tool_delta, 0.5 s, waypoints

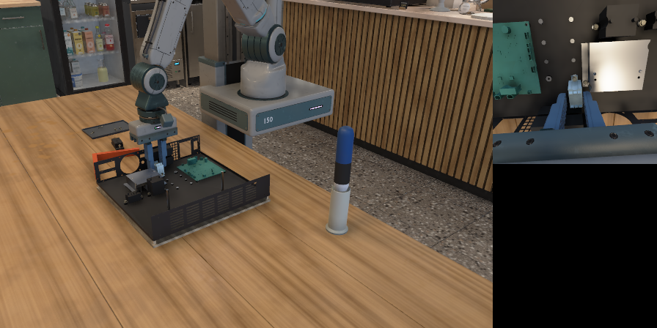R -232 499 1040, 0 100 0, -77 0 -64, 24. Base. Camera 1304, 0 43 90, 100 0 0

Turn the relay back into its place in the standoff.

R500500500500500500492 B500500500
